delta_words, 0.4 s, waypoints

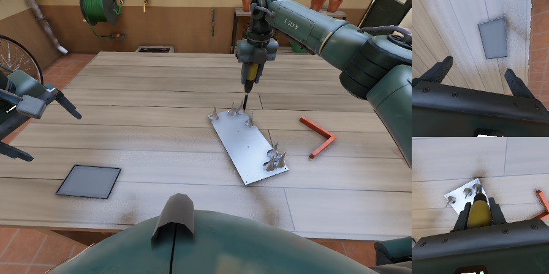R 149 326 547, 0 100 1, 99 0 13, 35. L -326 279 257, -4 97 25, -54 19 -82, 110. Base. Camera 477, 0 75 66, 100 0 0

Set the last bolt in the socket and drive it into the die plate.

R down 5 tipaway 0 close 34 L right 0 B500500500
